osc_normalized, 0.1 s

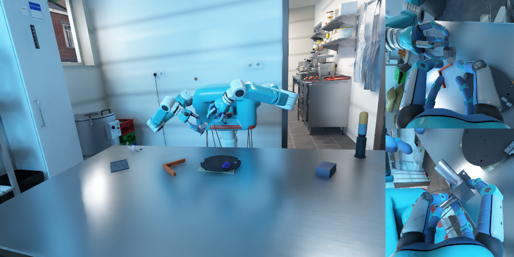R 410 -88 187, -27 73 -63, -29 -69 -67, 10, tips 0 -12 122, 47 0 123, 0 11 123, -22 0 123. L 465 3 242, -25 -70 -67, -88 46 -15, 36, tips 0 25 123, 25 0 123, 0 -25 123, -25 0 123. Base. Camera 1599 291 483, -91 -32 -24, -31 95 -9

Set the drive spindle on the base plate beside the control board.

[0.033, 0.074, -0.029, -0.125, -0.056, 0.011, 1.00, 0.000, 0.000, 0.000, 0.000, 0.000, -0.007, 0.000, 0.000, 0.000, 0.000, 0.000, 0.000, -0.017, 0.077, -0.022, 0.059, 0.057, 0.159, 0.42, 0.000, 0.000, 0.000, 0.000, 0.000, 0.000, 0.000, 0.000, 0.000, 0.000, 0.000, 0.000, 0.000, 0.000, 0.000]
